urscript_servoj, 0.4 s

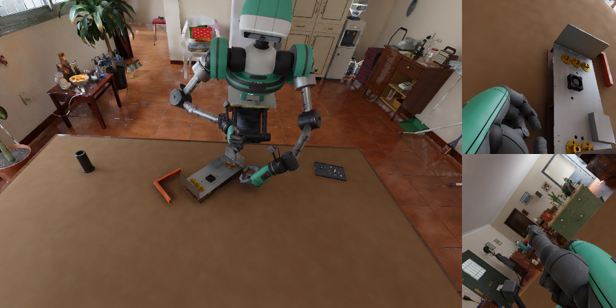R joints 9 44 -37 128 124 27 -5, 482 -49 976, 48 87 7, 87 -49 9, 0, tips 67 94 79, 21 40 73, 5 34 62, -11 33 62, -28 43 72. L joints 51 13 -45 66 83 -68 21, 514 -69 810, -61 -62 -50, -79 49 37, 1, tips 17 -35 106, 18 -59 108, 6 -43 74, -10 -41 66, -21 -39 59. Torso joints 229. Base. Camera 1157 -175 1515, -74 5 -68, 1 100 7
servoj([0.1500, 0.7610, -0.6418, 2.2293, 2.1687, 0.4634, -0.0849]) # right
rq_move(255) # right
set_thumb([0.067, 0.094, 0.079]) # right
set_index([0.021, 0.040, 0.073]) # right
set_middle([0.005, 0.034, 0.062]) # right
set_ring([-0.011, 0.033, 0.062]) # right
set_little([-0.028, 0.043, 0.072]) # right
servoj([0.8830, 0.2335, -0.7775, 1.1446, 1.4520, -1.1783, 0.3738]) # left
rq_move(252) # left
set_thumb([0.017, -0.035, 0.106]) # left
set_index([0.018, -0.059, 0.108]) # left
set_middle([0.006, -0.043, 0.074]) # left
set_ring([-0.010, -0.041, 0.066]) # left
set_little([-0.021, -0.039, 0.059]) # left
set_torso([0.229])
set_base([0.000, 0.000, 0.0000])

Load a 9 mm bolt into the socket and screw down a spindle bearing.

servoj([0.1495, 0.7562, -0.6454, 2.2228, 2.1627, 0.4616, -0.0862]) # right
set_thumb([0.064, 0.095, 0.080]) # right
set_index([0.022, 0.041, 0.070]) # right
set_middle([0.005, 0.035, 0.059]) # right
set_ring([-0.011, 0.034, 0.060]) # right
set_little([-0.029, 0.044, 0.071]) # right
servoj([0.8824, 0.2341, -0.7776, 1.1461, 1.4515, -1.1779, 0.3745]) # left
